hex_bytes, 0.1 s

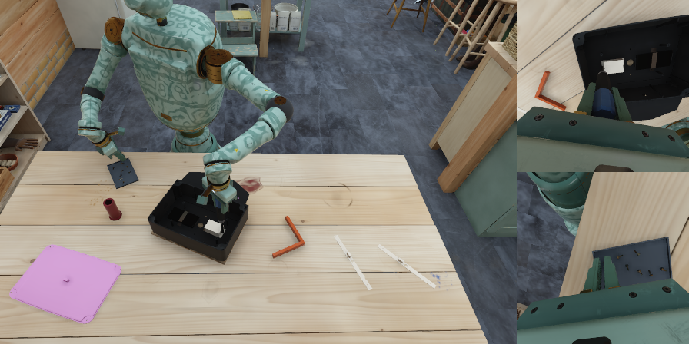R -553 1042 958, 28 95 18, 54 0 -84, 7. L -88 888 606, 0 100 -1, -73 1 69, 27. Base. Camera 1083, 3 76 65, 100 -4 0

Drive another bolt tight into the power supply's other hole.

800800800800800800EBC800800800800800800FEF800800800
